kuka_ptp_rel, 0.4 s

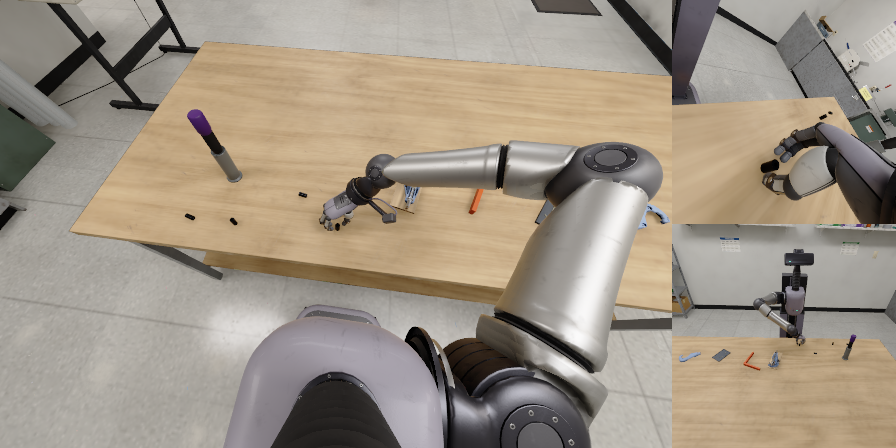R joints 107 30 54 110 -44 -36 -67, 372 40 28, 0 0 -100, -37 93 0, 24, tips 12 21 104, 19 58 105, 5 58 105, -9 34 56. Torso joints 677. Base. Head 8 64. Camera 112 7 568, 43 6 -90, 14 -99 0

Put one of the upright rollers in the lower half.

PTP_REL {A1 -0.35, A2 -0.01, A3 -0.12, A4 -0.26, A5 -0.04, A6 0.10, A7 -0.34}
GRIP(24.2)
